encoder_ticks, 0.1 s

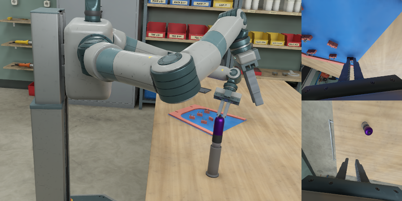R joints 100 67 -76 118 -100 99 -122, 585 -419 312, 40 -14 -90, 19 98 -6, 27. L joints 69 21 -73 58 -71 89 -81, 659 63 30, -38 -52 -77, 88 -45 -13, 12. Torso joints 639. Base. Camera 103 -1354 632, 14 93 -33, 99 -13 6
3184,2808,1182,3390,913,3175,663,27,2837,2288,1218,2709,1238,3058,1126,12,639,0,0,2048

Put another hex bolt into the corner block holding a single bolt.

3184,2808,1182,3390,913,3176,663,27,2840,2290,1219,2712,1239,3060,1130,12,639,0,0,2048
